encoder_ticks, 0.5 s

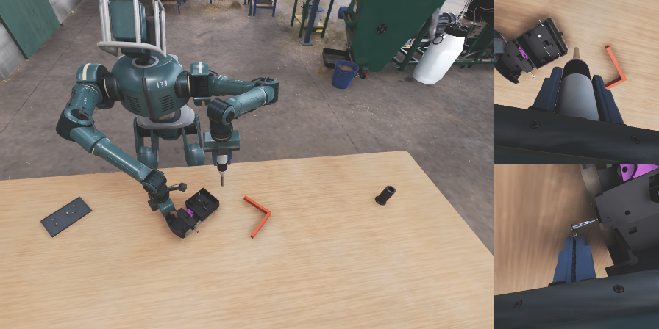R joints 101 -5 -126 65 -61 63 -61, 506 40 12, 0 0 -100, 87 50 0, 2. L joints 112 51 -92 94 -75 104 -136, 465 267 252, 0 0 -100, 1 100 0, 37. Torso joints 286. Base. Camera 1007 230 863, -64 15 -75, 16 99 6
3200,1990,610,2790,1352,2760,1359,2,3325,2624,1004,3113,1198,3237,499,37,286,0,0,2048

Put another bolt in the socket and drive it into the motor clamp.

3249,2011,640,2814,1369,2796,1357,0,3326,2623,1004,3113,1199,3238,499,0,286,0,0,2048
